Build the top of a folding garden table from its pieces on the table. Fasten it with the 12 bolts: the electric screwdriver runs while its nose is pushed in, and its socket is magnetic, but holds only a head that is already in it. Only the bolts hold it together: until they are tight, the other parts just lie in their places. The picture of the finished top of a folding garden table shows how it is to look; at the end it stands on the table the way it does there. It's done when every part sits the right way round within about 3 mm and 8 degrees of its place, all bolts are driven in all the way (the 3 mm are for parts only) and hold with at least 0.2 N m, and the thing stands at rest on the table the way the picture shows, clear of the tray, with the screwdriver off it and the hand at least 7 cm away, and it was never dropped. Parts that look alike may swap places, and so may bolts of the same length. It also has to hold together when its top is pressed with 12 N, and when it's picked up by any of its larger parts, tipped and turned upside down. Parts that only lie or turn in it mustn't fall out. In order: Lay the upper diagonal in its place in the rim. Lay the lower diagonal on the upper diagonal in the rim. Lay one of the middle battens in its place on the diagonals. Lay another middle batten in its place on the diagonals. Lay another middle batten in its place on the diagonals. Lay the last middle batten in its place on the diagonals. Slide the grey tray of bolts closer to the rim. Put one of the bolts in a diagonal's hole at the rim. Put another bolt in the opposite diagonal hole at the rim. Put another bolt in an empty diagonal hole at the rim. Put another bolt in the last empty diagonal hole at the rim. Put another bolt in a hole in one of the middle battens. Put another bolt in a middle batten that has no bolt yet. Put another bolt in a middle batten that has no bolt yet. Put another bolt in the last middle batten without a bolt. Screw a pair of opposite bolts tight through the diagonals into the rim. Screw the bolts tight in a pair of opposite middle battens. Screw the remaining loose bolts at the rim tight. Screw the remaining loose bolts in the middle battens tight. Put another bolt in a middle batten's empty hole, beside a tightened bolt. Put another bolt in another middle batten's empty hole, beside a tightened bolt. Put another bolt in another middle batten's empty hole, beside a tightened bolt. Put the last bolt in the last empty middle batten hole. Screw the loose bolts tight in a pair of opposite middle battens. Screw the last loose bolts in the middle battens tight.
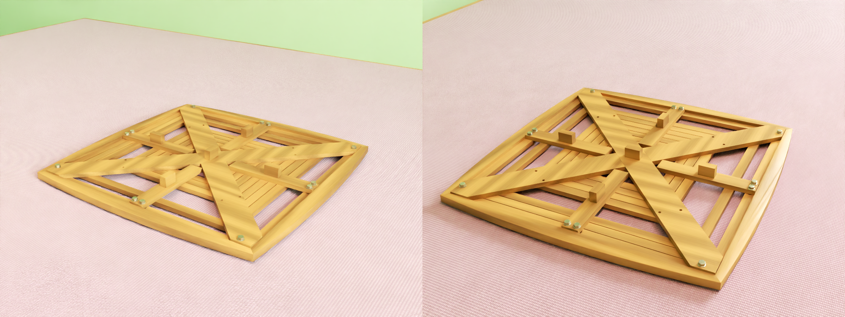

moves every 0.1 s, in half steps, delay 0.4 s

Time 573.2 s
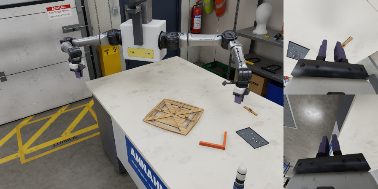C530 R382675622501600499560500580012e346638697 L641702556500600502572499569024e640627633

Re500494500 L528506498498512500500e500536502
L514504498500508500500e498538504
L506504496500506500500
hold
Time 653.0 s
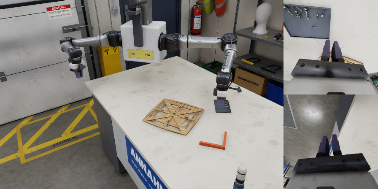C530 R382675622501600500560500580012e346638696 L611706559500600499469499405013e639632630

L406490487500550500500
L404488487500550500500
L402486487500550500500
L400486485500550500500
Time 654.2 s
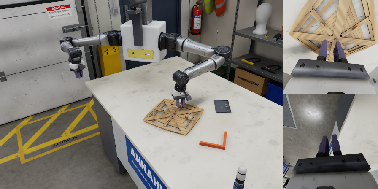C530 R382675622501600500560500580012e346637696 L547698550500600499400500490022e618637591

Re500504500 L402488487500550500500
L406486487500548500500
L414490487500544500500
L428496491500536500500
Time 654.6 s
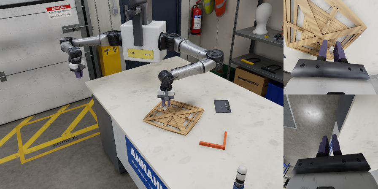C530 R382675622501600500560500580012e346637696 L525695547499600499404499528022e602638577

L450494495500524502500
L472496496500514500500
L490498498500506500500
hold
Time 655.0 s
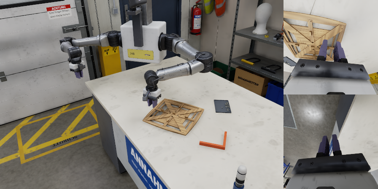C530 R381675622501600500560500580012e346638696 L504693544499600500420499559022e584636567

hold
hold
hold
hold
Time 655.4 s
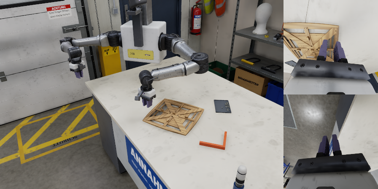C530 R381675622501600500560500580012e346638696 L499692543499600500426499567022e577636564

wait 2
B500500503
B500500510
B500500521
B499500531
L502500498 B499500541
B500500549
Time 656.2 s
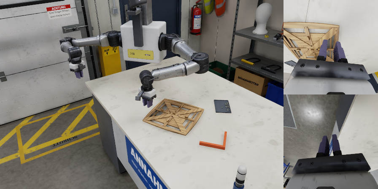C530 R382675621501600500559500580012e346638695 L501692544499600500425499566022e579636565

B500500557
B500501564
B500501570
B499500574
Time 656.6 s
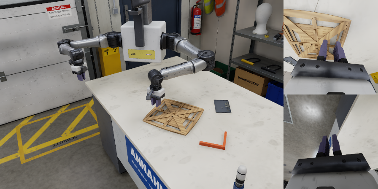C530 R389675610501600500551500586012e346638683 L515692545499600500418499558022e588636573

B499500577
B500501578
B500501578
B500500577
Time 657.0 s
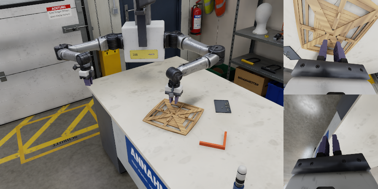C530 R407675589501600500533500594012e349638653 L543692551499600499408499540022e609636592

B500500575
B500501572
B500501565
B499501558
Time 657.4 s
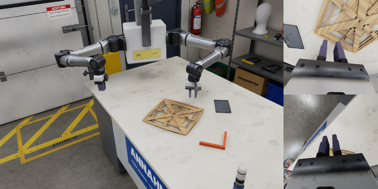C530 R433675571501600500509500600012e362638619 L574692565499600499401499517022e628636621

B499500552
B500500544
B501500534
B500500523
